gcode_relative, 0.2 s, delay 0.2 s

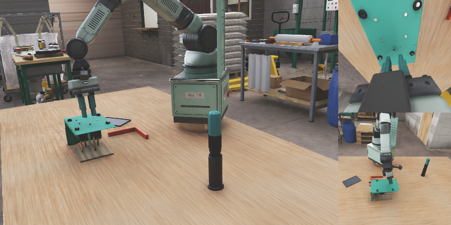R 314 398 167, -14 12 -98, -66 -75 0, 22. Camera -294 1335 479, 30 -91 -29, -95 -30 -5

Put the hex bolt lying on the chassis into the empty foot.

G91 G1 X0.0 Y0.8 Z-7.2 A0.2 B0.4 C-6.9 S22.3
